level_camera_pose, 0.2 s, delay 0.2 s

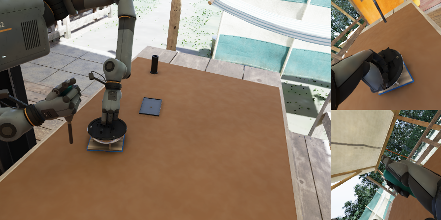R -218 394 704, 44 -33 84, 84 -17 -51, 0, tips 69 94 78, 24 36 85, 6 25 71, -12 22 63. L -171 656 868, -8 100 -3, -17 2 99, 0, tips 16 -37 107, 24 -53 109, 6 -45 65, -13 -42 58. Base. Camera 1478, 6 55 83, 99 -10 0
R445599426544467584584483449000t500500500i500500500m500500500r500500500 L457664467492600497483502599000t500500500i500500500m500500500r500500500 B500500500

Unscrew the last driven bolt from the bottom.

R445598426544468584584483449000t498501501i500499494m500501495r500502494 L457664467493600496460500592000t502497500i500502499
